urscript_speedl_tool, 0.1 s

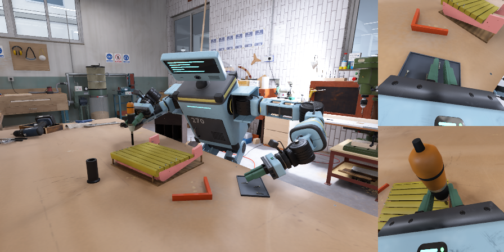R -280 208 1016, -42 56 -72, -87 0 50, 35. L 222 361 744, -86 50 7, 9 1 100, 13. Base. Camera 1153, 0 22 98, 100 0 0

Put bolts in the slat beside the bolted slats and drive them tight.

speedl(in_tool([0.013, 0.004, 0.002, 0.00, 0.00, 0.00]), a=5) # right
rq_move(255) # right
speedl(in_tool([0.000, 0.000, 0.000, 0.00, 0.00, 0.00]), a=5) # left
rq_move(225) # left
set_base([0.000, 0.000, 0.00])
